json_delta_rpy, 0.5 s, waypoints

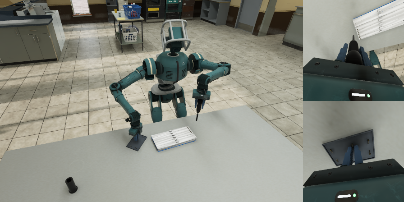R 445 -422 21, 0 0 -100, -72 69 0, 8. L 501 21 265, 0 0 -100, -50 -87 0, 35. Base. Camera 1366 -572 999, -79 23 -57, 28 96 0

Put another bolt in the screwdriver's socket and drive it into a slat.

{"right": {"position": {"x": -0.1, "y": -0.4, "z": -7.0}, "rotation": {"roll": -0.1, "pitch": -0.1, "yaw": 0.0}, "grip": 0.00}, "left": {"position": {"x": -0.4, "y": -0.1, "z": 0.9}, "rotation": {"roll": 0.0, "pitch": 0.1, "yaw": 0.0}, "grip": 0.00}, "base": {"forward": -0.1, "left": -0.2, "turn_left": 0.0}}
